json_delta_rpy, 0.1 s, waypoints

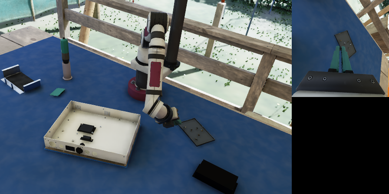R 195 276 80, -71 13 -69, -35 79 51, 6. Camera 969 546 768, -71 -39 -58, -54 84 9

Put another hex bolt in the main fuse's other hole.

{"arm": {"position": {"x": -67.1, "y": 22.1, "z": -17.5}, "rotation": {"roll": -18.3, "pitch": 7.1, "yaw": -9.2}, "grip": 0.00}}
